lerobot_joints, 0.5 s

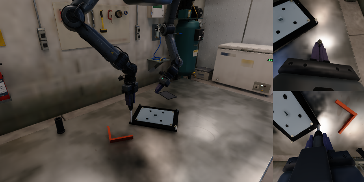R joints -9 50 -61 99 -21 -47 74, 130 -262 157, 0 0 -100, 22 -98 0, 32. L joints -27 9 -9 61 -52 -24 114, 25 78 94, -17 -66 -73, -97 25 0, 5. Torso joints 774. Base. Camera 814 -782 608, -70 58 -40, 64 77 -1
{"right_j1.pos": -8.9, "right_j2.pos": 50.3, "right_j3.pos": -60.9, "right_j4.pos": 99.1, "right_j5.pos": -20.6, "right_j6.pos": -47.4, "right_j7.pos": 74.1, "right_grip.pos": 34, "left_j1.pos": -26.7, "left_j2.pos": 8.6, "left_j3.pos": -9.2, "left_j4.pos": 61.3, "left_j5.pos": -51.8, "left_j6.pos": -23.8, "left_j7.pos": 114.4, "left_grip.pos": 5, "t1.pos": 773.9, "forward.pos": 0.0, "left.pos": 0.0, "turn_left.pos": 0.0}

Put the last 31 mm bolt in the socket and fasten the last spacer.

{"right_j1.pos": -9.9, "right_j2.pos": 52.8, "right_j3.pos": -59.7, "right_j4.pos": 102.7, "right_j5.pos": -21.8, "right_j6.pos": -47.8, "right_j7.pos": 75.6, "right_grip.pos": 23, "left_j1.pos": -26.7, "left_j2.pos": 8.5, "left_j3.pos": -9.3, "left_j4.pos": 61.4, "left_j5.pos": -51.8, "left_j6.pos": -23.8, "left_j7.pos": 114.4, "left_grip.pos": 0, "t1.pos": 773.7, "forward.pos": 0.0, "left.pos": 0.0, "turn_left.pos": 0.0}
